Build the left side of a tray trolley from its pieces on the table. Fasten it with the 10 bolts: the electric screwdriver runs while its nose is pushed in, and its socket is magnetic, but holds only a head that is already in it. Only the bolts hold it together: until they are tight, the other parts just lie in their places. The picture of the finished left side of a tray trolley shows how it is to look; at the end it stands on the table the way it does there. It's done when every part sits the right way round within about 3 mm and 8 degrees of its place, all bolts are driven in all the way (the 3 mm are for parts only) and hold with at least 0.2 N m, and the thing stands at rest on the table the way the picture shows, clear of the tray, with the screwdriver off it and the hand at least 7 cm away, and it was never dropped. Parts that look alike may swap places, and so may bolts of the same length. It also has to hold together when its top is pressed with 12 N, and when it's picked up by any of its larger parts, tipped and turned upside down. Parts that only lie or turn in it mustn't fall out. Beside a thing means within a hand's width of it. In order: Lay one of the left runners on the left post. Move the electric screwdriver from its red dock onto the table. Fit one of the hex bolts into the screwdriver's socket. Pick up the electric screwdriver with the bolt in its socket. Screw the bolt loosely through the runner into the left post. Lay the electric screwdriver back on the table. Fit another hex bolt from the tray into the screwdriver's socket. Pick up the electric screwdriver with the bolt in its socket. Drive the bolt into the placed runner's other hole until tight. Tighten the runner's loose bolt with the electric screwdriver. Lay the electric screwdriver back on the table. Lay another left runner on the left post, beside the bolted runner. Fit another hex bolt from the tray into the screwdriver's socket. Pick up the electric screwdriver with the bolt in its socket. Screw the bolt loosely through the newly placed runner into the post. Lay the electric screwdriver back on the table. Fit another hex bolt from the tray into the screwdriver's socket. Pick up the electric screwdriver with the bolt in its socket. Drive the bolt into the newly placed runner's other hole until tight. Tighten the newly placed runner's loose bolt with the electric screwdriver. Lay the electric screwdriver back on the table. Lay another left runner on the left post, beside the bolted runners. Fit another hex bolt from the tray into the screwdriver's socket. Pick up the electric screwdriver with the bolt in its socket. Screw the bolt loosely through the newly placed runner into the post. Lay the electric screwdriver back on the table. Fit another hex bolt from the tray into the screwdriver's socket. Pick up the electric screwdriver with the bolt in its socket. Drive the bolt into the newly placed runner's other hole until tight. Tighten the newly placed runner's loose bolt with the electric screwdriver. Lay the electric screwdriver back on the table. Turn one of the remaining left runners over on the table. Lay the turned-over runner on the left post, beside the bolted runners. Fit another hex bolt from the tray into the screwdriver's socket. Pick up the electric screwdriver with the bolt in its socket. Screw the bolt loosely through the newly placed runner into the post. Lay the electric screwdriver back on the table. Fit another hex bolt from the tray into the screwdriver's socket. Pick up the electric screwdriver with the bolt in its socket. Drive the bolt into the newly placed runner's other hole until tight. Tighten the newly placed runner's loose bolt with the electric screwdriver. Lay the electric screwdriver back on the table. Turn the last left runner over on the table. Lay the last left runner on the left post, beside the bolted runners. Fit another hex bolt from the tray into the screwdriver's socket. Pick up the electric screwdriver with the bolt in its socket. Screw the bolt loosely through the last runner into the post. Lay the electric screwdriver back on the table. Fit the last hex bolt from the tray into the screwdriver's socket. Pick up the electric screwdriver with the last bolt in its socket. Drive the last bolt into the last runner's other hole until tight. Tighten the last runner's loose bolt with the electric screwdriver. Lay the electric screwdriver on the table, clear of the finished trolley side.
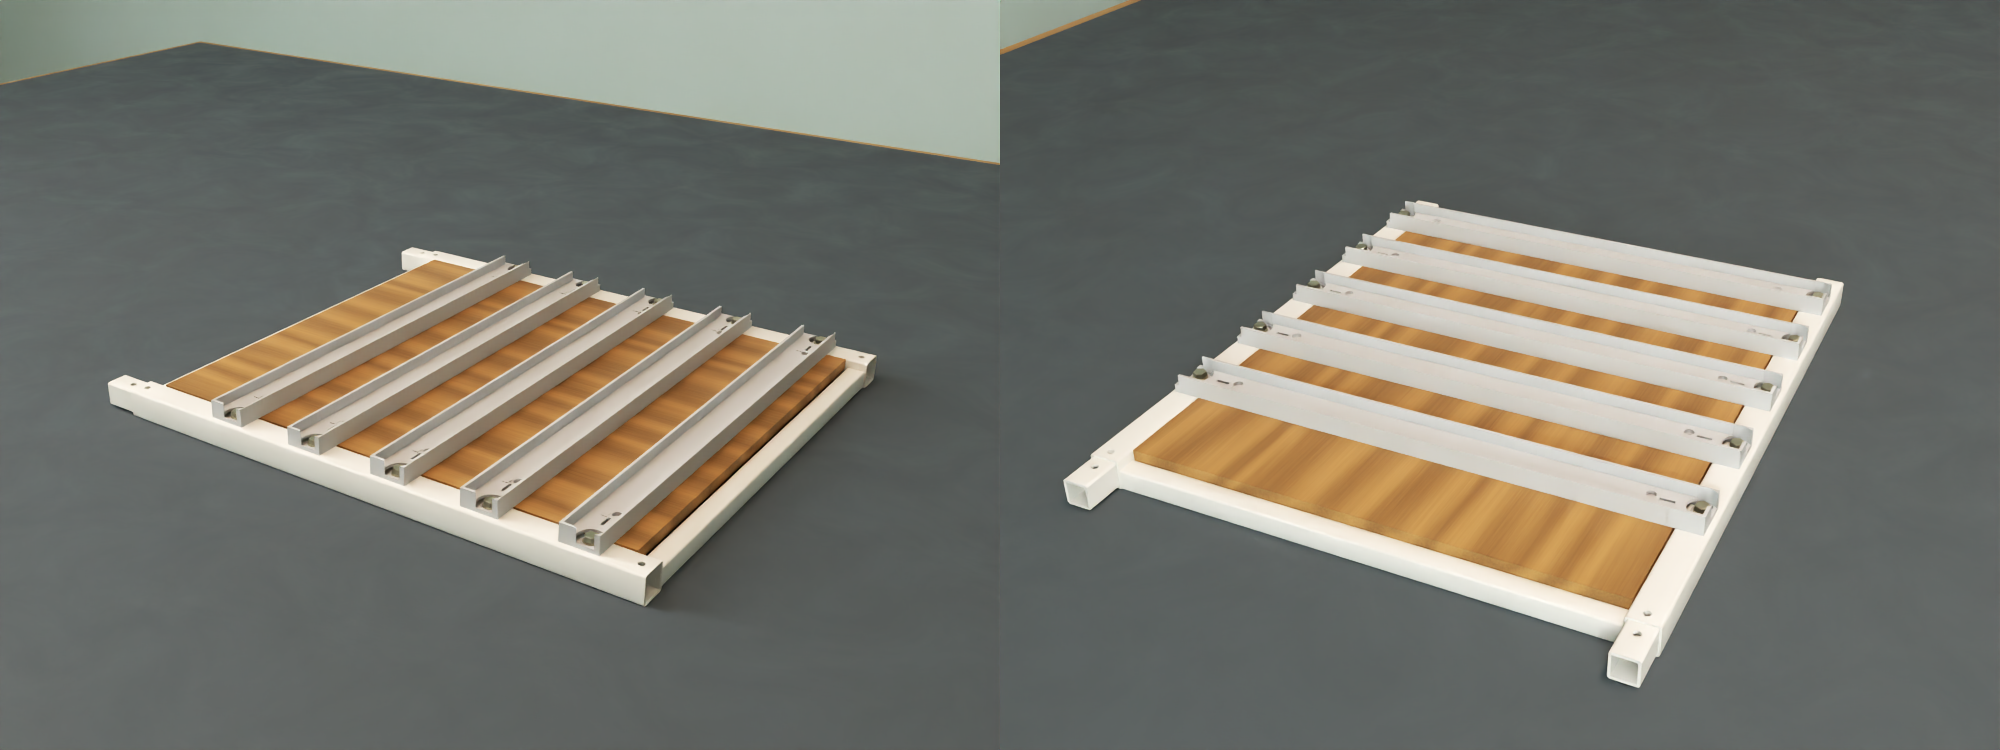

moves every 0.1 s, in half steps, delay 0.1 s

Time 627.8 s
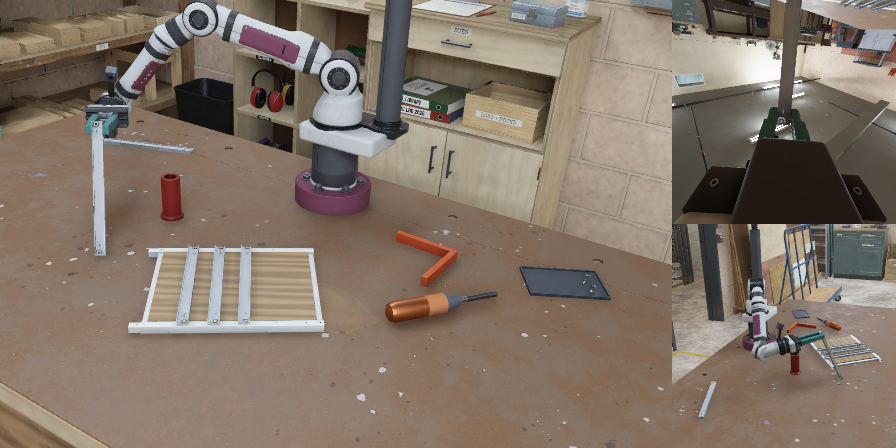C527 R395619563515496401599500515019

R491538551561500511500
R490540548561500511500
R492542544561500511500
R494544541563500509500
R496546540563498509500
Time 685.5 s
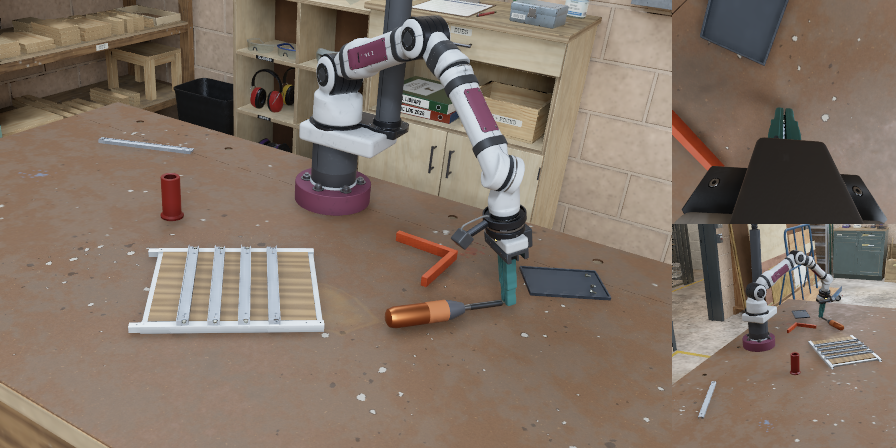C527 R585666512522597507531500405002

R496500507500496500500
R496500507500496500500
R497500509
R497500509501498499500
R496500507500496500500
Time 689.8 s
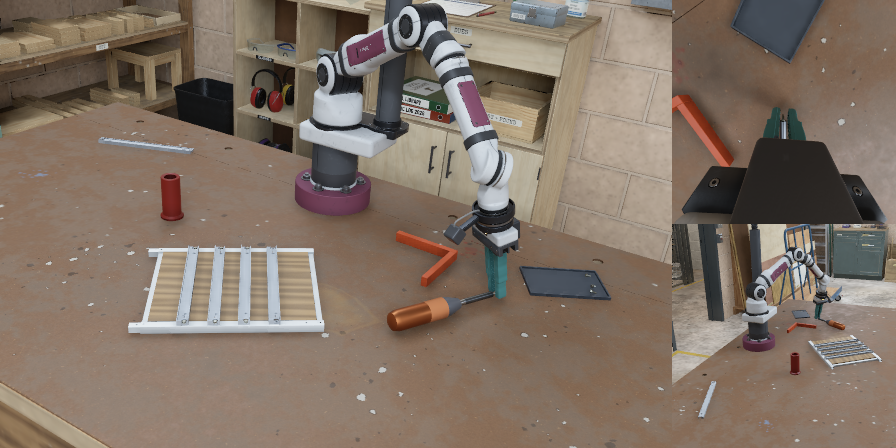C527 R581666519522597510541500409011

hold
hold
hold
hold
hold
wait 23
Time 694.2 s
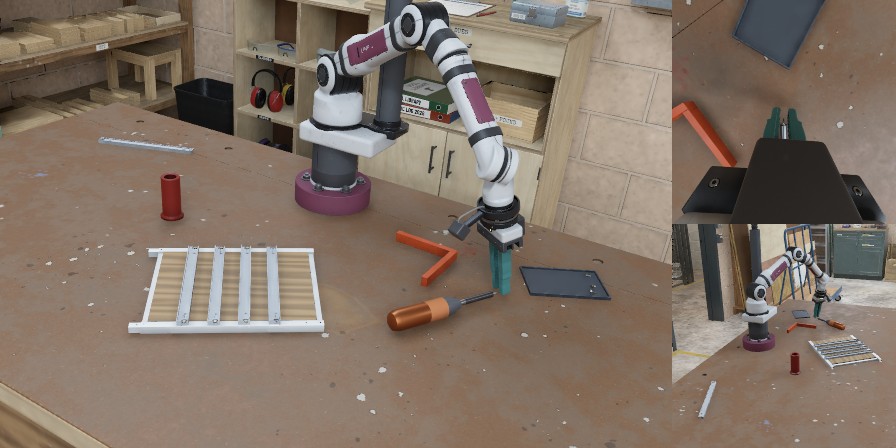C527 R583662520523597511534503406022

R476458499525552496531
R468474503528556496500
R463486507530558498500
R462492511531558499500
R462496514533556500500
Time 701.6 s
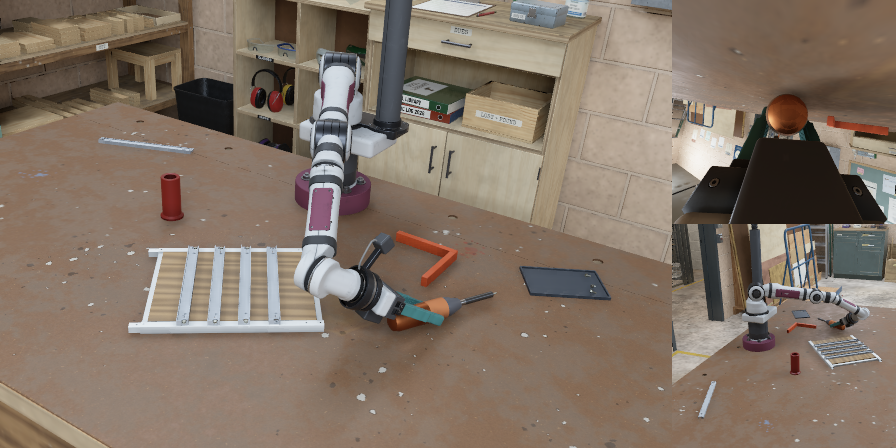C527 R551668501577550539452507587037

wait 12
R500494500
R500484500
R500468500501502501500
R500452500502502504500
R497434500503504508500
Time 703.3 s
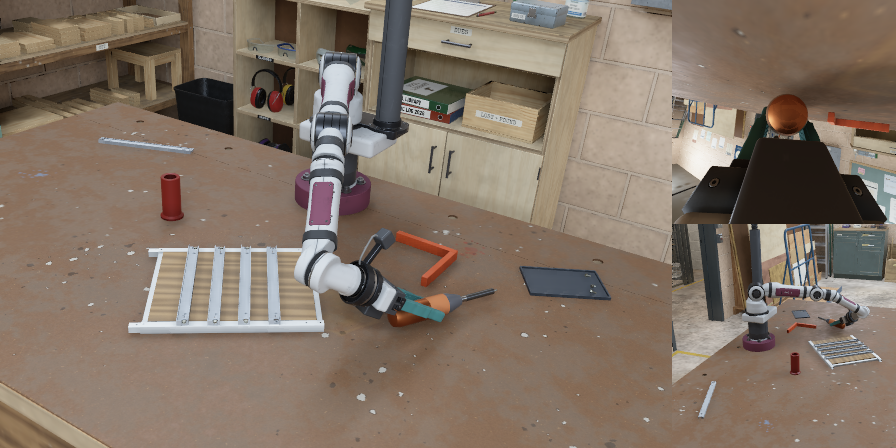C527 R551664501577551538453506588037

R496420502505506513500
R493410502508510518500
R490404502511512521500
R485404502511516524500
R479406505511518526500
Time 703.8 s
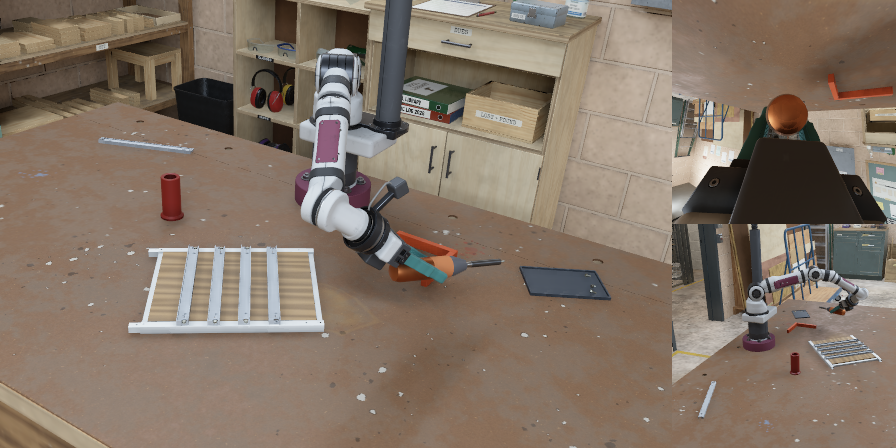C527 R549642501572561534461494592037

R469410510512520531500
R457416514514524535500
R443434520517528538500
R432456527518532539500
R423476532518534542500
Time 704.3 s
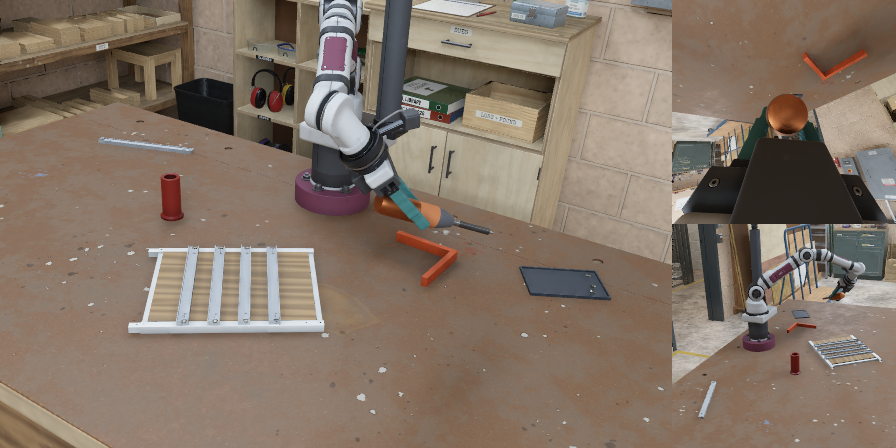C527 R537622505557578527488475596037

R419490537518534542500
R418498541518534542500
R420500545518536542500
R422500545518536542500
R424498547517536543500
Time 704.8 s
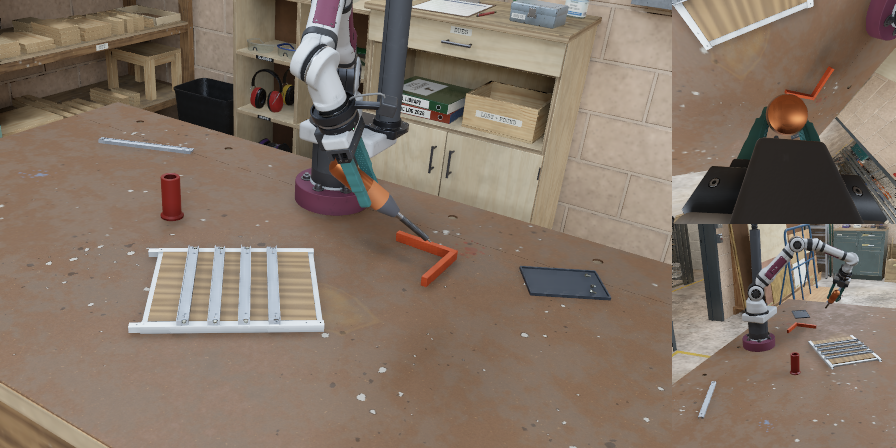C527 R516620516532591525532464588037

R425498551517538543500
R426498554517538543500
R426498556517538543500
R429496559517538540500
R429496562517538540500
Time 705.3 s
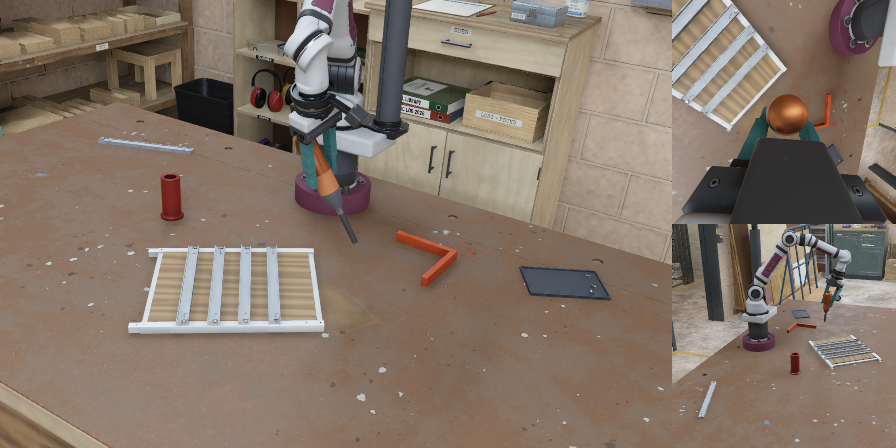C527 R496621531506594533572473564037

R432498565516536542500
R436506563514532538500
R444518557513528534500
R458528545511522526500
R477532525506514517500
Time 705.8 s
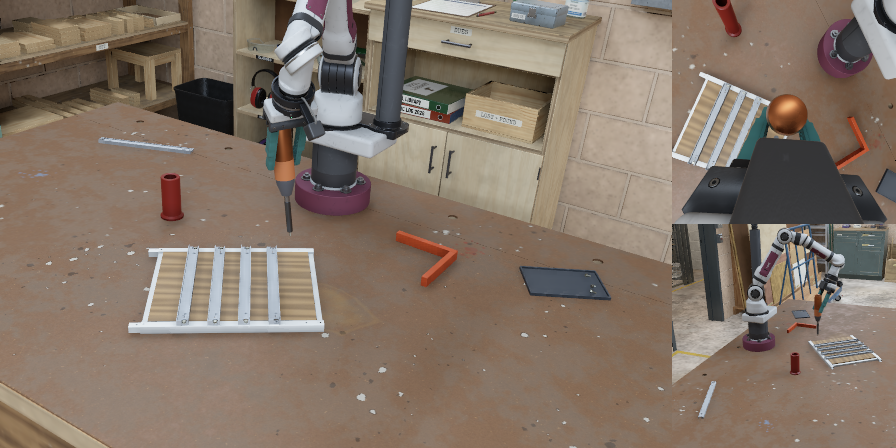C527 R480623547486588545593495537037

R490530510503508508500
R497520503
R500510500
hold
hold
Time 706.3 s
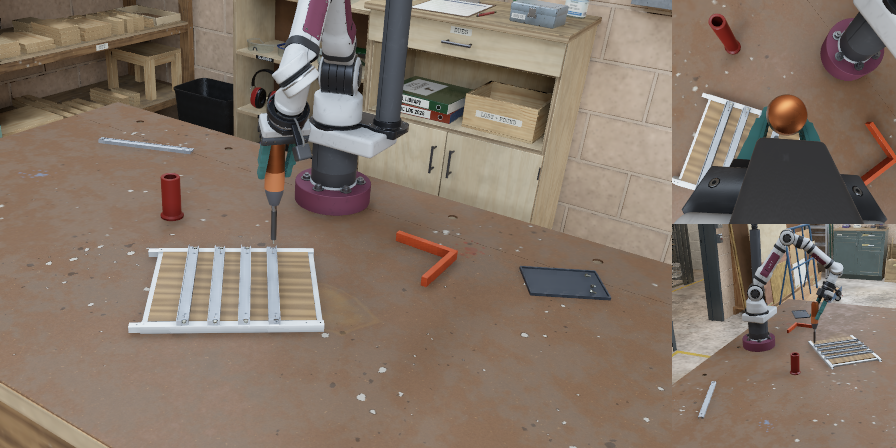C527 R478630549484586547595500533037

hold
hold
hold
hold
hold
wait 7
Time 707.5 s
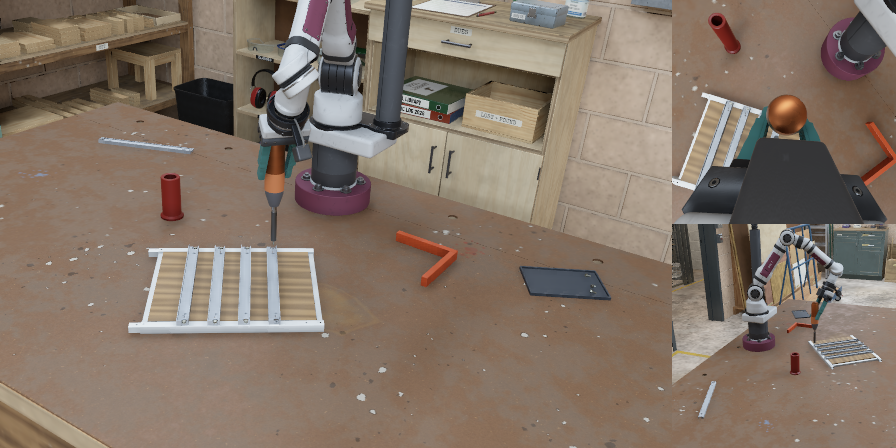C527 R478629549484587547595500533037

hold
hold
hold
hold
hold
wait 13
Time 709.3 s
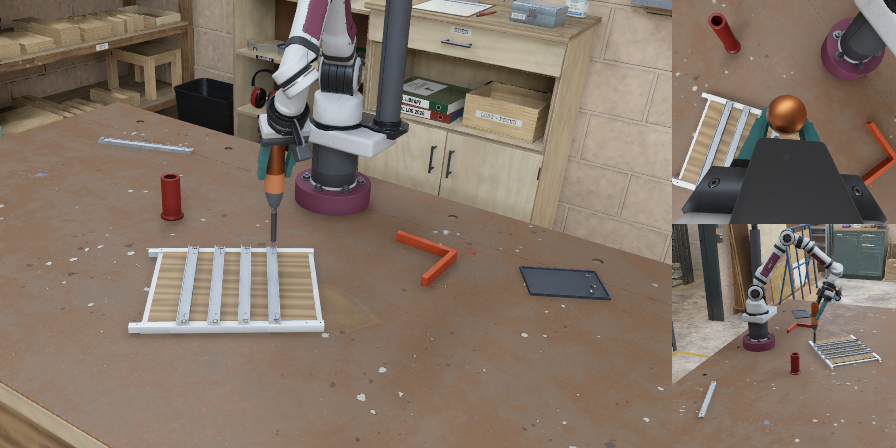C527 R478629549484587547595500533037

hold
hold
hold
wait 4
R499500499
hold
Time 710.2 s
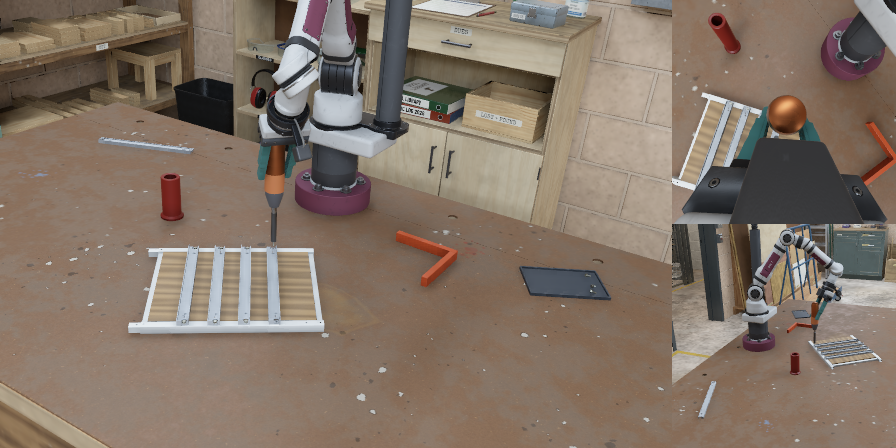C527 R478630549484587547595500533037

R500500500
R500502500
R500504500
hold
R500502500
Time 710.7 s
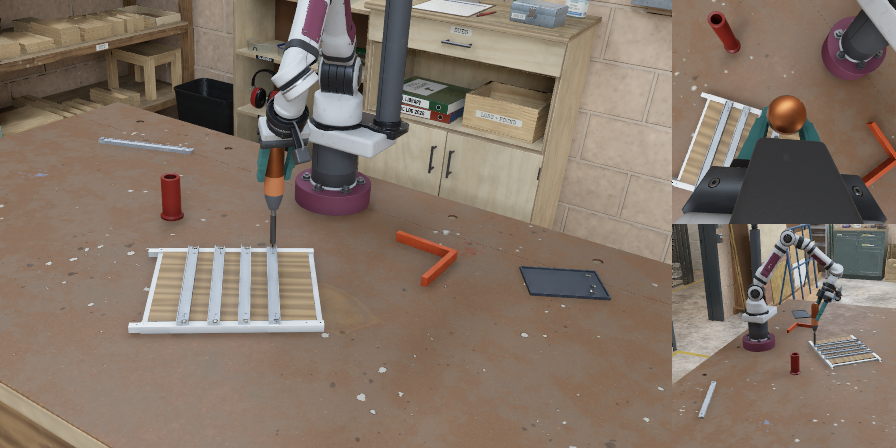C527 R478631549484586548595500533037

hold
R500500500
R500500500
R500502500
hold
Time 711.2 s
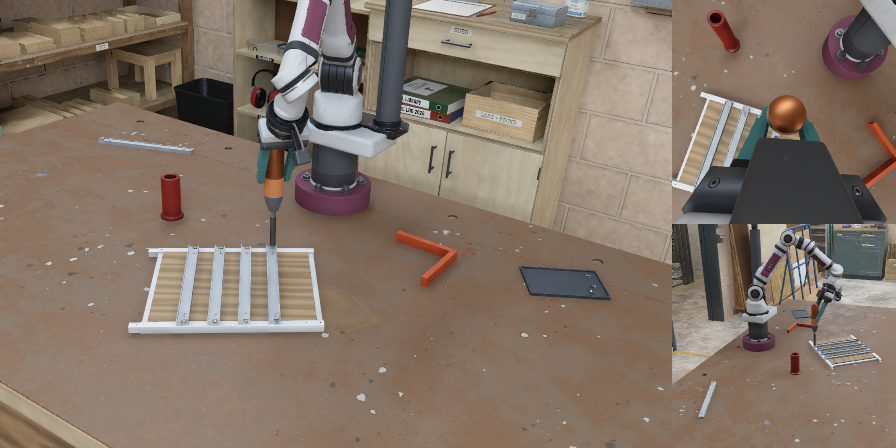C527 R478632549484587547595500533037

R501500499
hold
R500498500
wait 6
R500500500
R501502501
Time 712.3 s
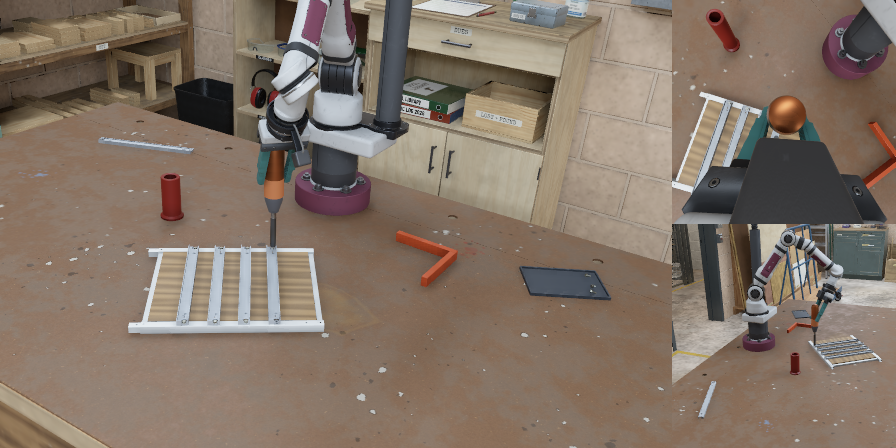C527 R478632549484587547595500533037

R499502501
hold
R499502499
R500502497
hold
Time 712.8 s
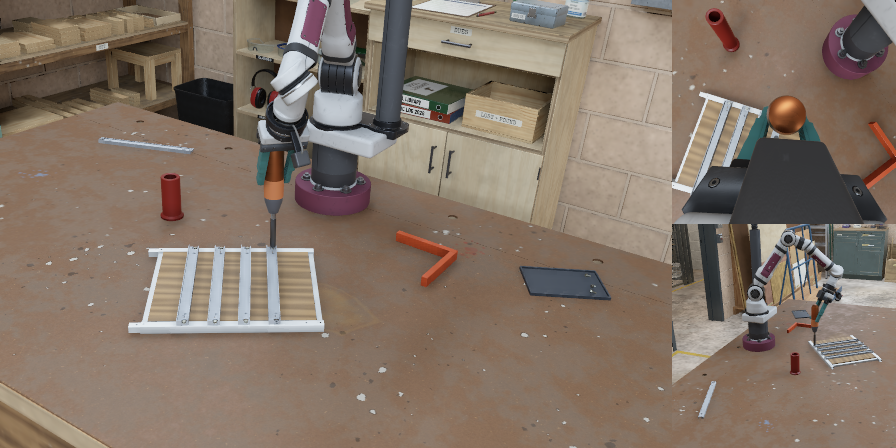C527 R478632549484586548595499533037

R503502497
R504502498499500501500
hold
R501500501
R502500504
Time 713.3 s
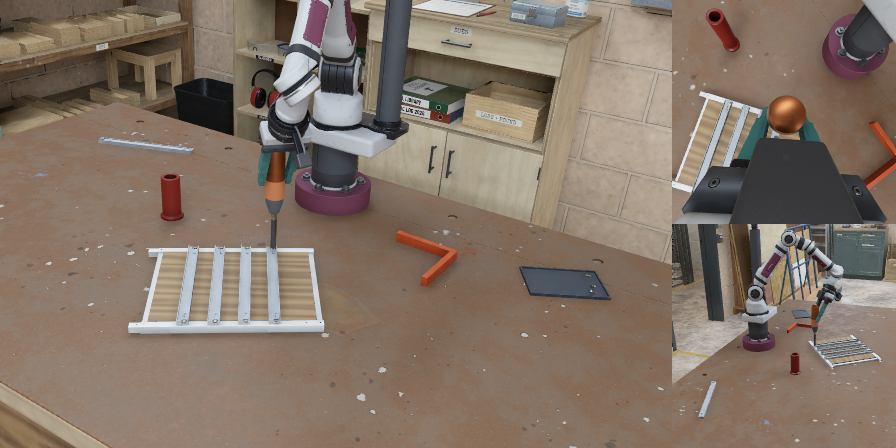C527 R478632549483586548595500533037

hold
R500500503
R497500503
hold
R496500502
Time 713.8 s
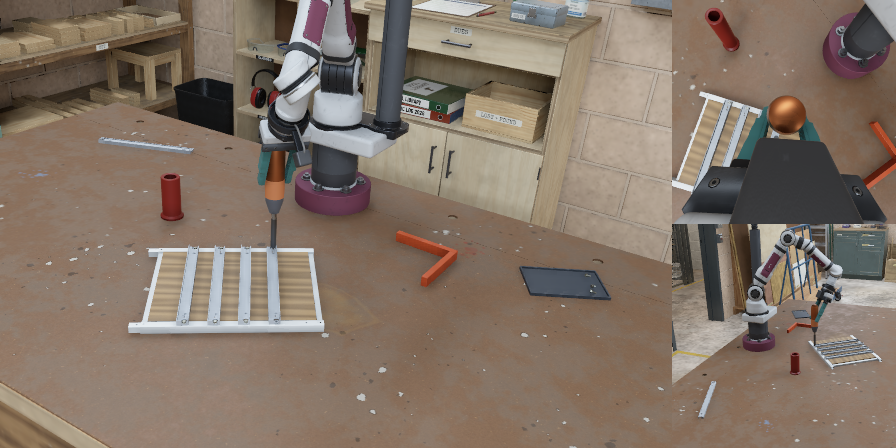C527 R478632549484587547595500533037

R496500499
R496500499
hold
R497500500
hold
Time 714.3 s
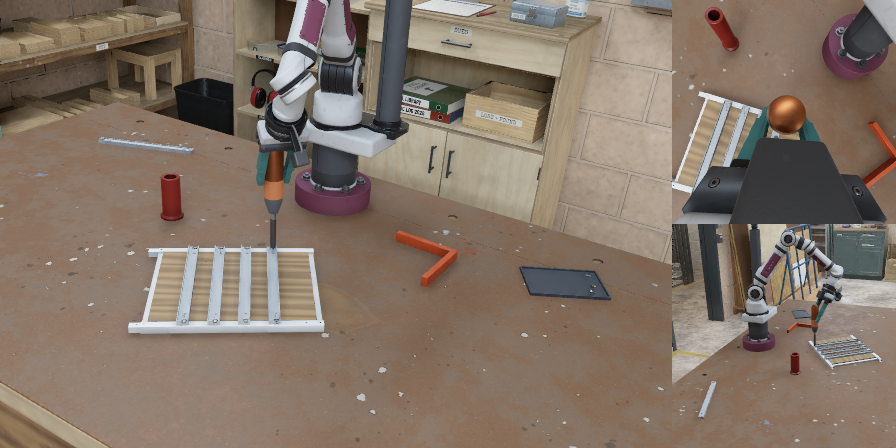C527 R478632549485587547595499533037

hold
hold
hold
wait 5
R500506500
R503510500
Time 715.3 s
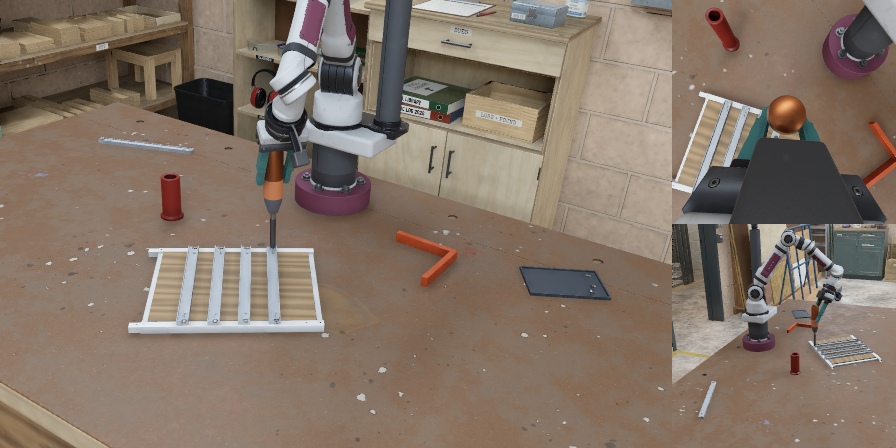C527 R478632549484587547595499533037

R503508500
R501506501
hold
hold
hold
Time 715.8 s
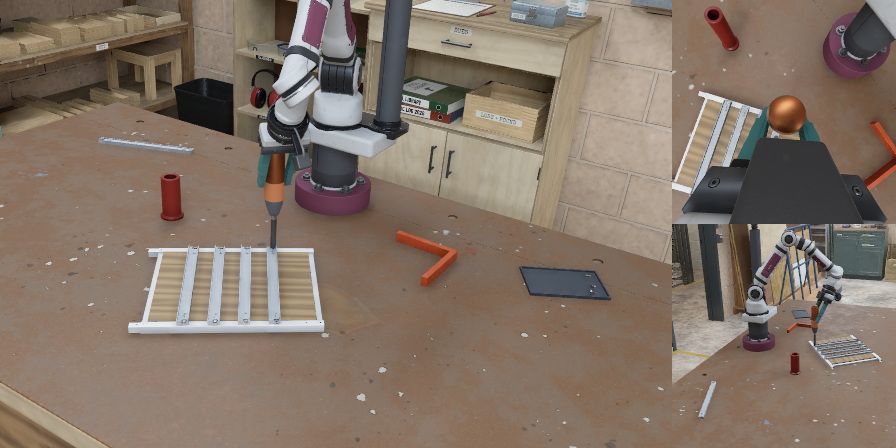C527 R478633549483586547595500533037

hold
hold
hold
hold
hold
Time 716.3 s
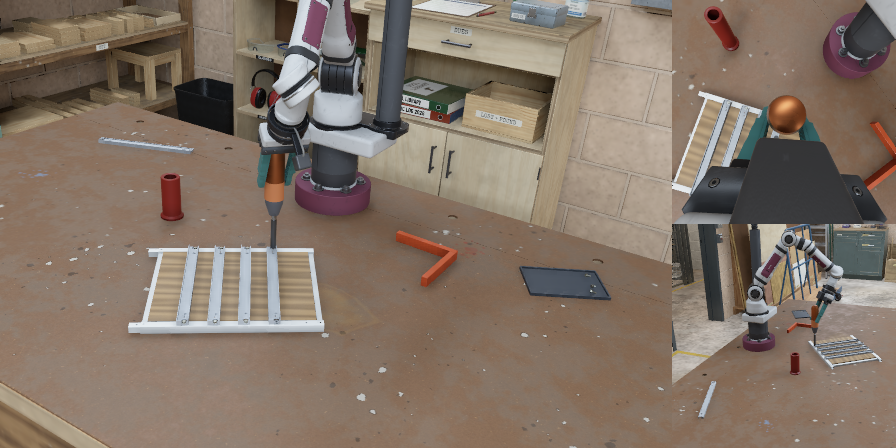C527 R478633549484586547595500533037

hold
hold
hold
hold
R500500500
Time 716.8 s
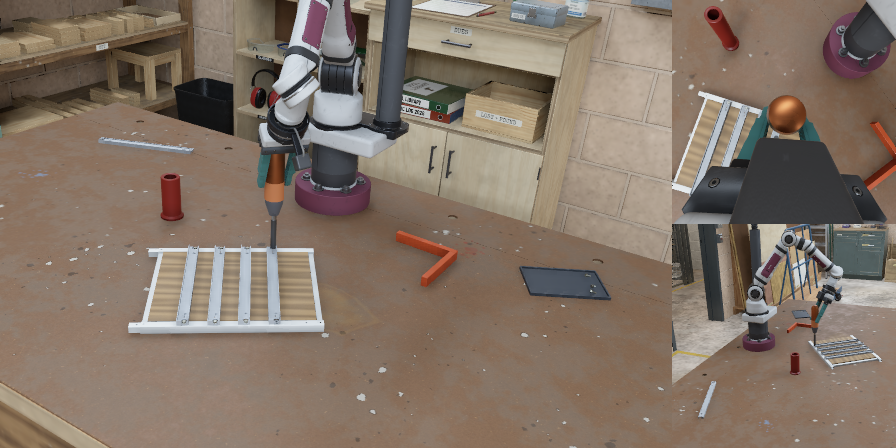C527 R478633549484586547595500533037

R500496500
R500496500
hold
hold
hold
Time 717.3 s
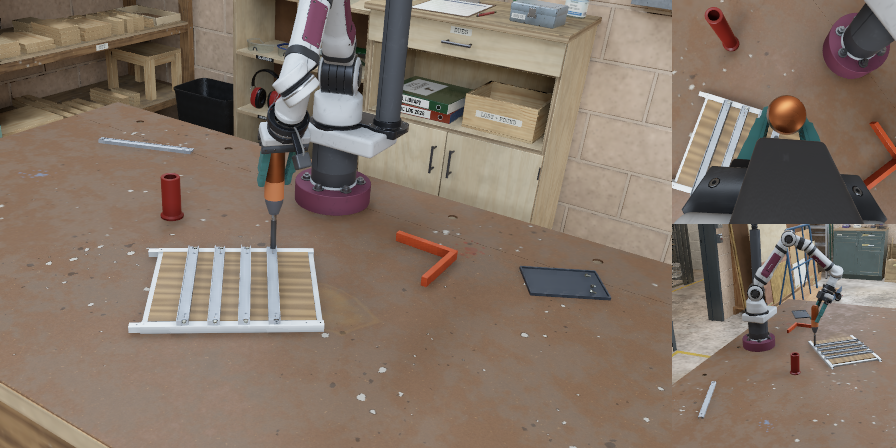C527 R478633549484586547595500533037

hold
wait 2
R499498499501500499500
R484498488508500488500
R469498477518500478500
R462500473522500474500
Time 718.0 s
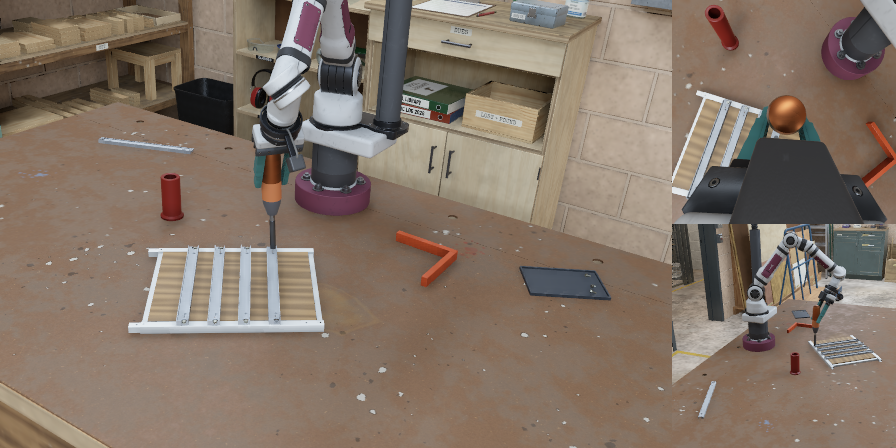C527 R475633547491584554594489532037

R462504473520500472500
R465508473520500472500
R468510476519500474500
R481504485512500484500
R494496495504498493500
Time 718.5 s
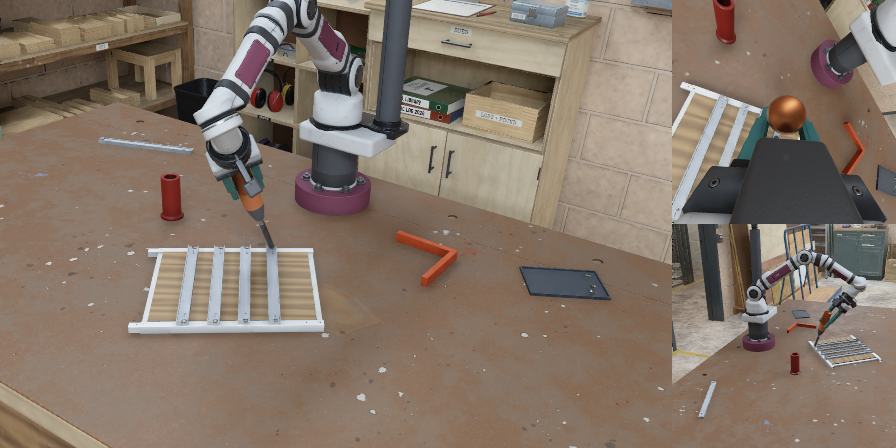C527 R467634541511573567588462527037

R499492499
R500496500500500500500
R500498500
hold
hold
hold
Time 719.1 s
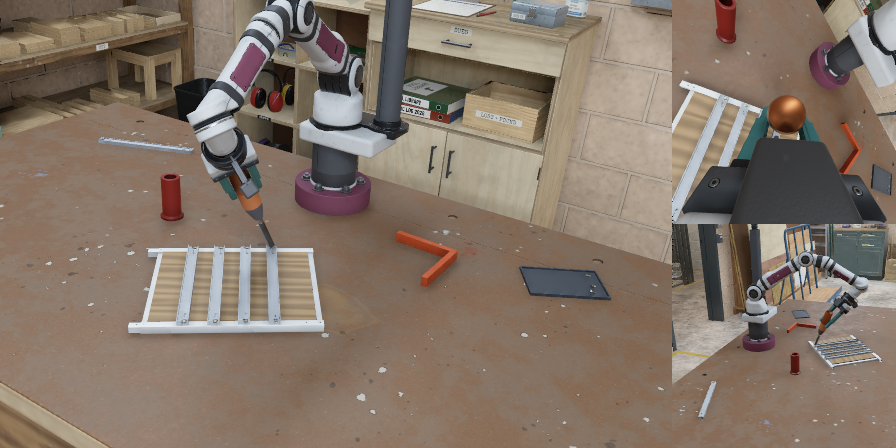C527 R467634540511573567588462528037

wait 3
R500490500
R504482498500498497500
R525490491497492486500
R549504480493486475500
R567518472490482464500
R577528468486478457500
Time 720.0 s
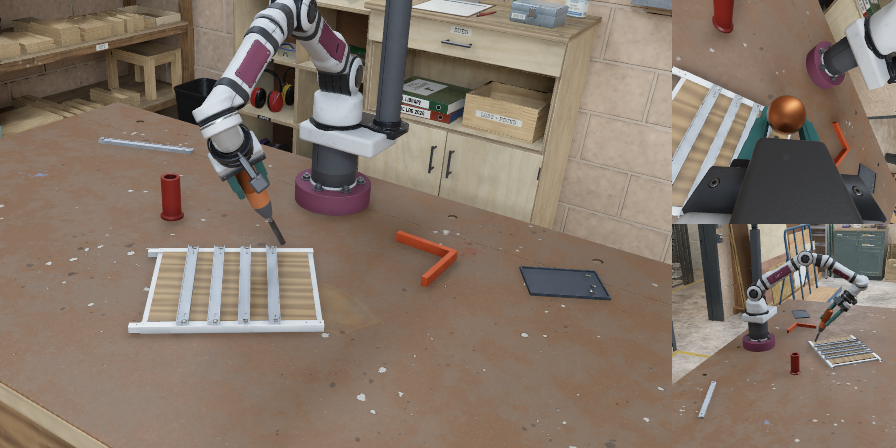C527 R473633538515574566580452536037

R579532467483476451500
R577532468480474451500
R574530468478474450500
R574530468477476451500
R575530469474478451500
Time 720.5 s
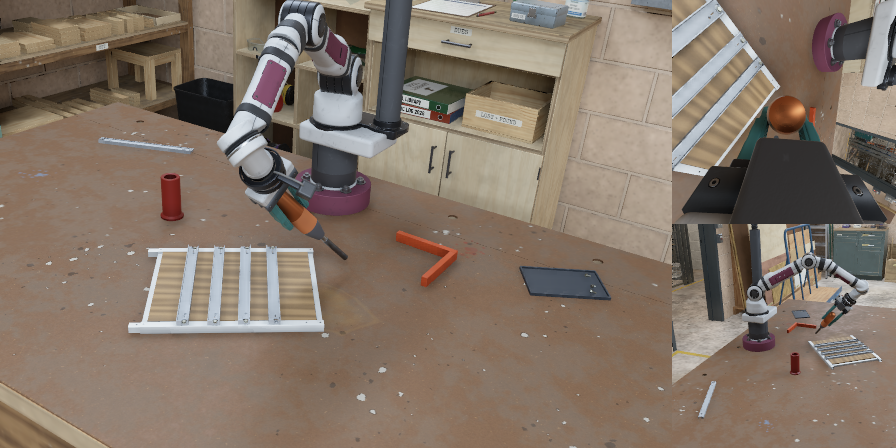C527 R494642529533574559542433560037

R575528469474478451500
R572526469471478451500
R572524469470478453500
R574524468469480454500
R574528468467482453500
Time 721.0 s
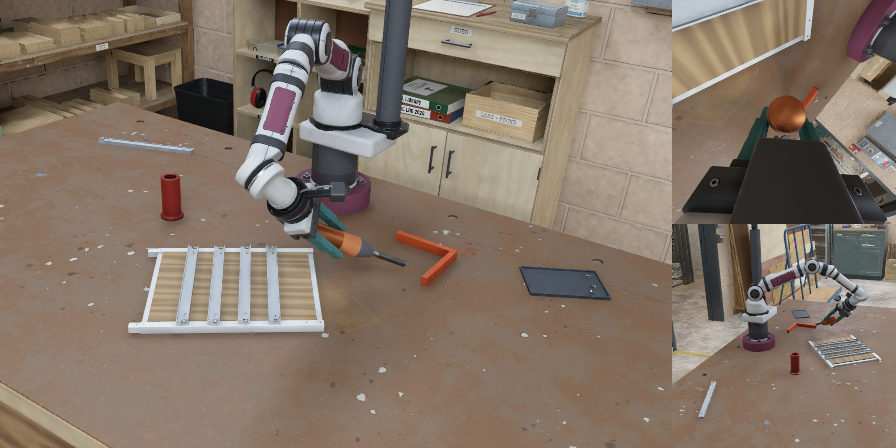C527 R514650520553569550499442581037

R577528468466484455500
R579528465466486457500
R581528463465488462500
R581528463465490462500
R575526466468494467500
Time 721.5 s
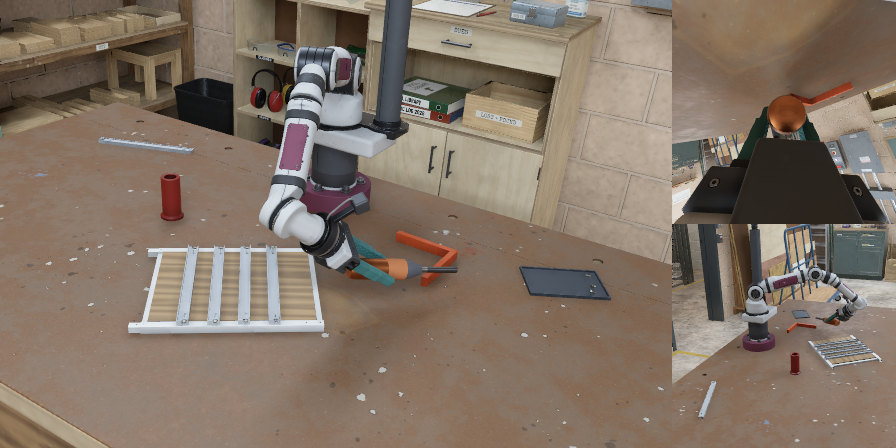C527 R535657511571558539469475592037

R567528469472496471500
R552532477480498481500
R532534486487500488500
R515528492493500493500
R504518496
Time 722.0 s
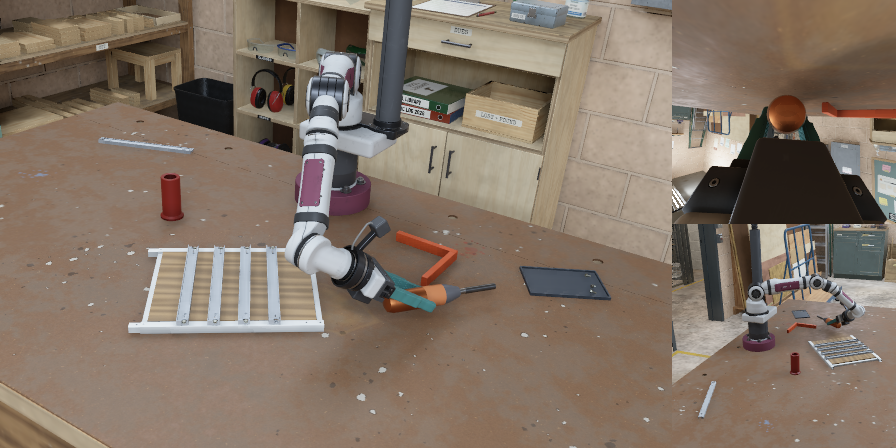C527 R549666505580551532463499593037

R500510500
R500506500
hold
R500502500500500500517
hold
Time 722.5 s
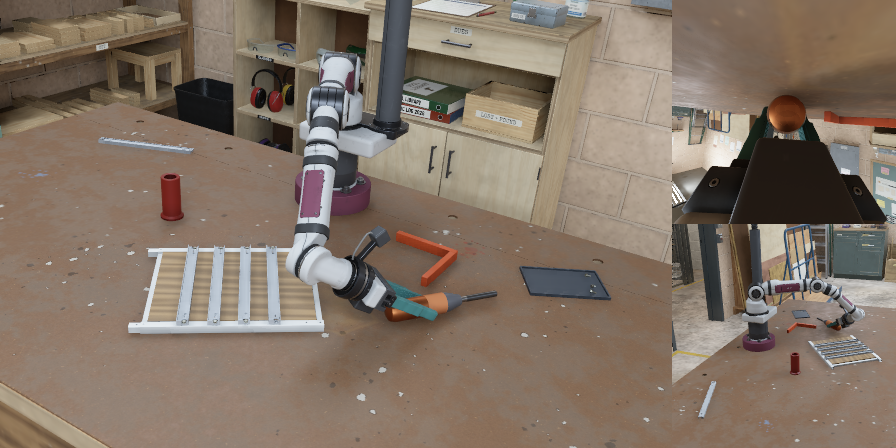C527 R549668505580550532463500593037

hold
hold
hold
hold
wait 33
R500496500
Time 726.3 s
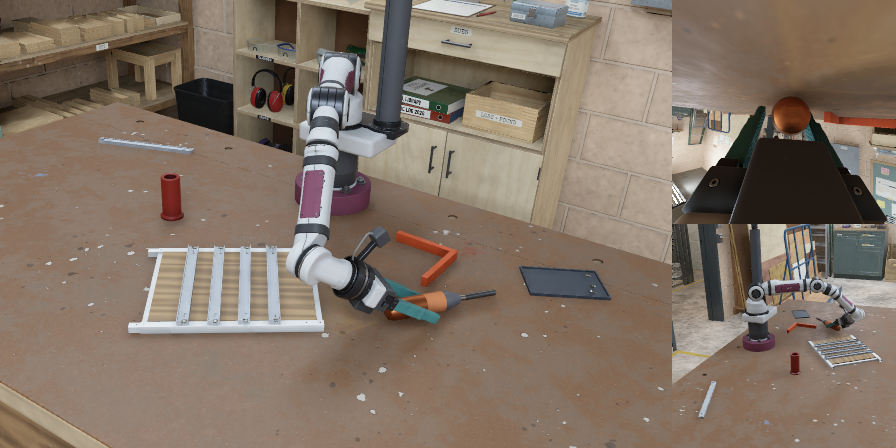C527 R549668505580551532463500593054

R500486500
R501468499
R503448500496496502500
R514440502487488502500
R537440504476478502500
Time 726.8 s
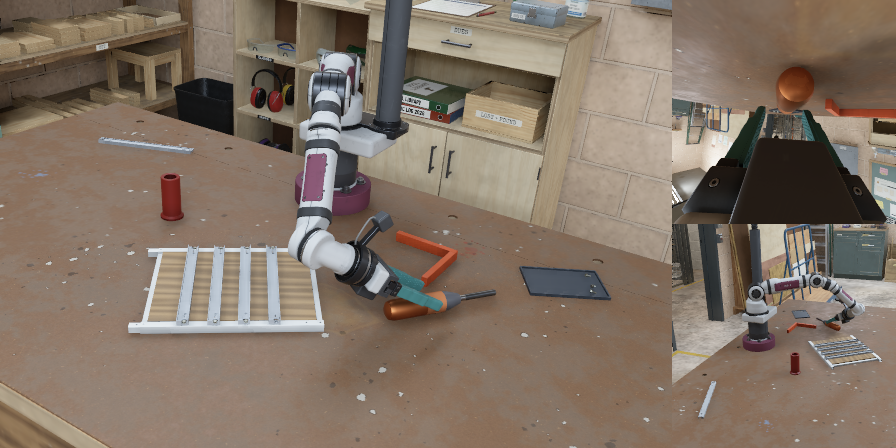C527 R550658505579553532460504592054

R557452506468468503500
R567472508463462504500
R570490510462460503463
R570498513462458503500
R566502515462456503500
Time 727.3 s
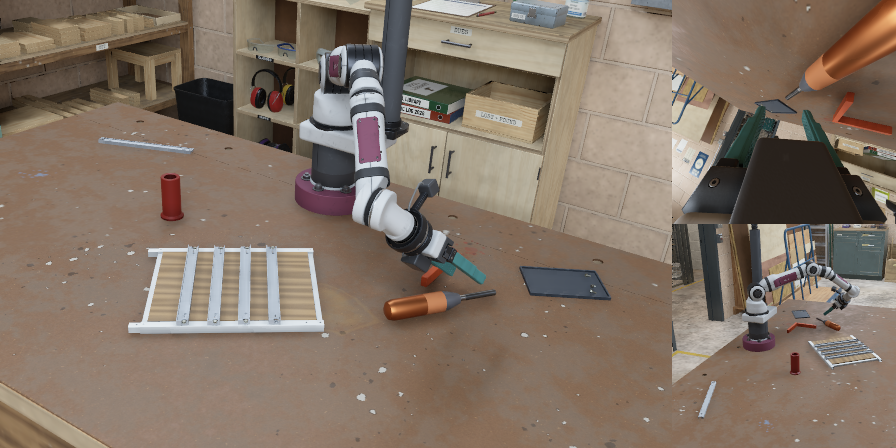C527 R568652508564567537431529567046

R564504516463456501500
R563504518465456500500
R560504520466454501500
R559502522466452501500
R557502521466452501500
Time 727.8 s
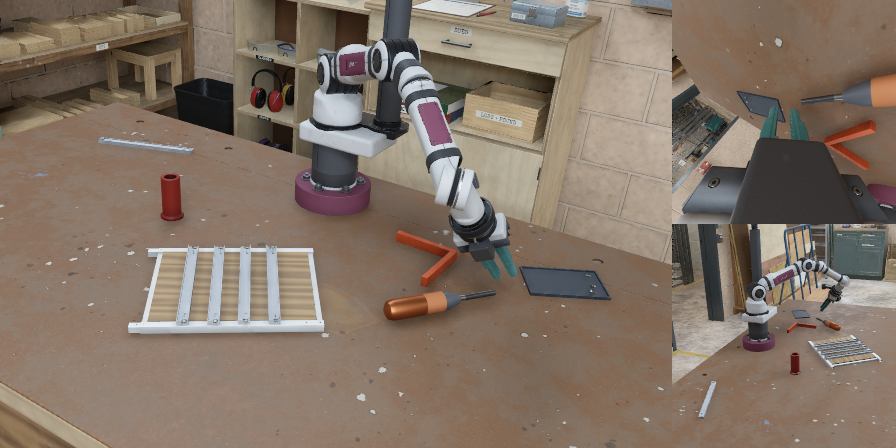C527 R585653513547580537412543519017

R556502522469452501500
R555502524470450500500
R555504526472450501500
R555504526472450501500
R553504528472448501500
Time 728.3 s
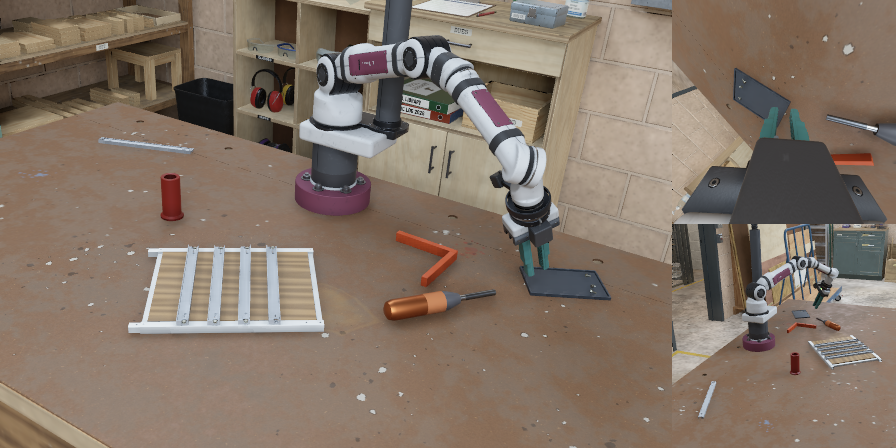C527 R600653520530591530415539466017

R552502529473448502500
R552500532476448502500
R555500535476448502500
R555502538476446502500
R554504539477446504500
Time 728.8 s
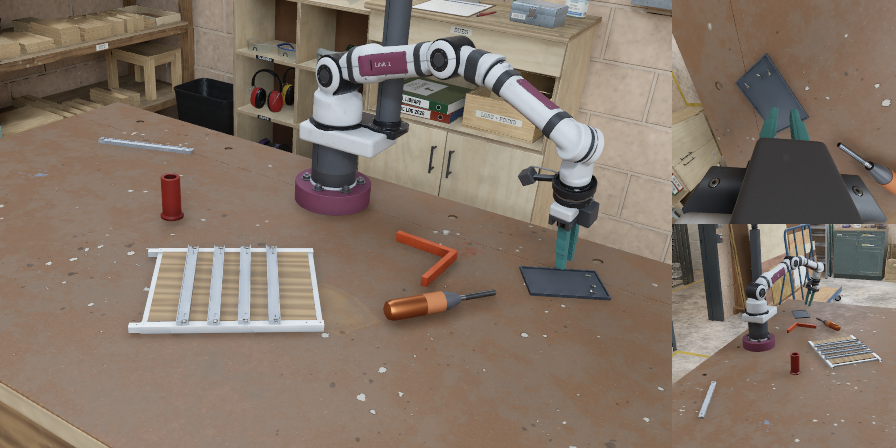C527 R614654529514597519443524421017

R554504542479448505500
R554506542482448505500
R553514543482450505500
R550524544482454505500
R541532535486462503500
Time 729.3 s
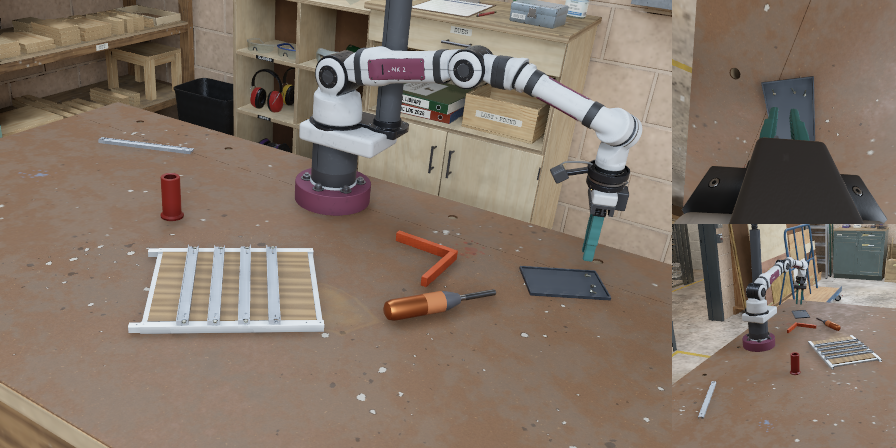C527 R628657541503600505486506401017

R525538523492474503500
R513534509496484502500
R506526503497492500500
R503514500
R501504499
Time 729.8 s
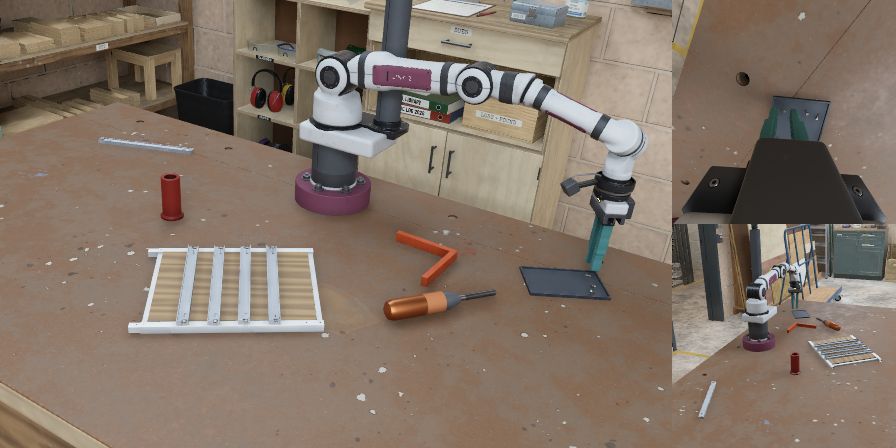C527 R631665544501600501500501400017

hold
R500500500
hold
hold
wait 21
R499502499500500500494
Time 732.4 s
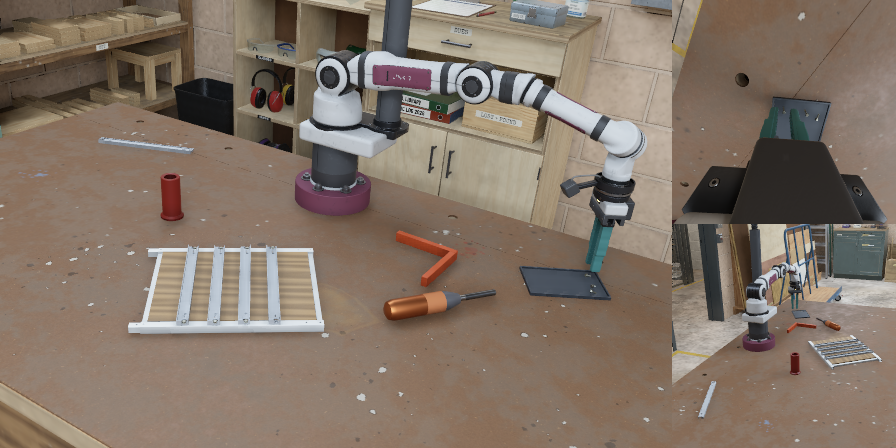C527 R632665544501600501500501400017

R496506499500502500500
R493508499500504500500
R492512500500506500500
R492516500500506500500
R494514500
